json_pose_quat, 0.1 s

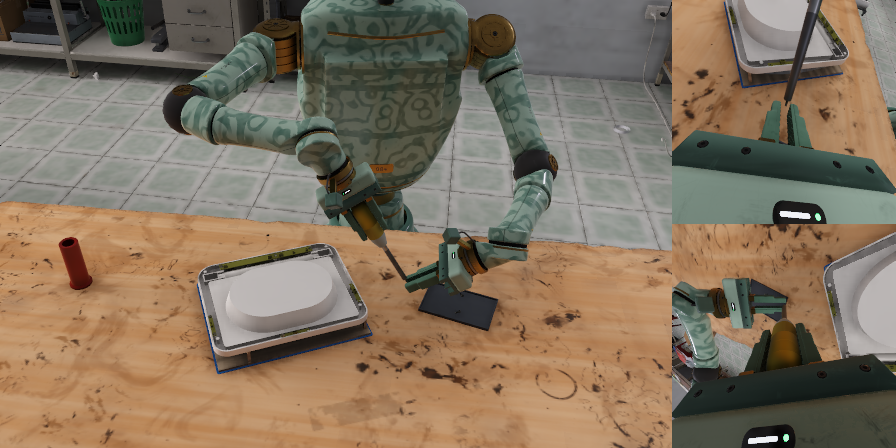R 511 -60 207, 8 49 -87, 11 -87 -48, 33. L 524 25 75, -14 -81 -57, -99 17 0, 11. Base. Camera 1461 -178 937, -80 4 -60, 5 100 0
{"right": {"position": [0.511, -0.060, 0.207], "rotation": [0.253, -0.965, -0.043, -0.055], "gripper": 0.033}, "left": {"position": [0.524, 0.025, 0.075], "rotation": [0.356, 0.571, -0.677, 0.299], "gripper": 0.011}, "base": [0.000, 0.000, 0.000]}

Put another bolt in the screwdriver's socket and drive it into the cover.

{"right": {"position": [0.510, -0.063, 0.214], "gripper": 0.000}}
